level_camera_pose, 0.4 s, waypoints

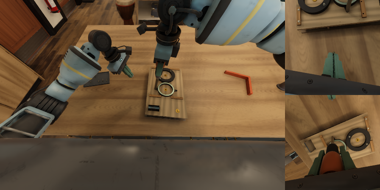R 70 295 300, -2 100 1, 27 0 96, 37. L -65 404 369, 46 89 -1, -37 18 -91, 2. Base. Camera 472, 0 86 51, 100 0 0
R517574325498600501527500596037 L484601342546589499463518409002 B500500500

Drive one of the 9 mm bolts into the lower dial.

R517575325498600500527500596000 L505600338561579499492505400000
